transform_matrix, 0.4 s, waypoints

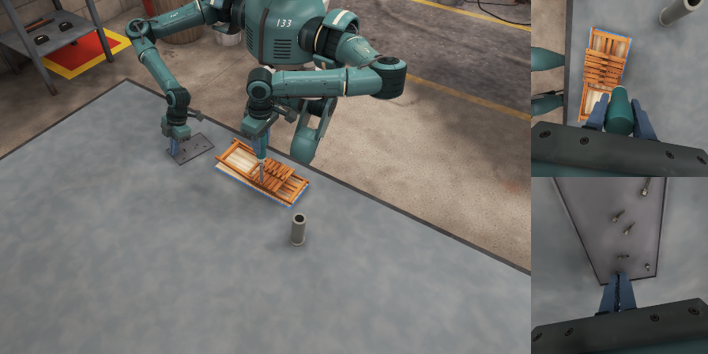R 472 -160 777, 29 -7 -95, 21 98 0, 4. L 431 191 969, -1 0 -100, 100 1 -1, 34. Base. Camera 1038 621 1704, -53 -37 -76, -57 82 0
right matrix: -0.932 0.214 0.292 0.472 0.204 0.977 -0.065 -0.160 -0.299 -0.001 -0.954 0.777; gripper: 0.004
left matrix: -0.008 1.000 -0.008 0.431 1.000 0.008 0.005 0.191 0.005 -0.008 -1.000 0.969; gripper: 0.034
base: 0.000 0.000 0.000

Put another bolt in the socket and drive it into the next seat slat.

right matrix: -0.969 0.210 0.133 0.471 0.207 0.978 -0.037 -0.159 -0.137 -0.008 -0.991 0.774; gripper: 0.007
left matrix: -0.015 1.000 -0.005 0.431 1.000 0.015 0.001 0.191 0.001 -0.005 -1.000 0.970; gripper: 0.000
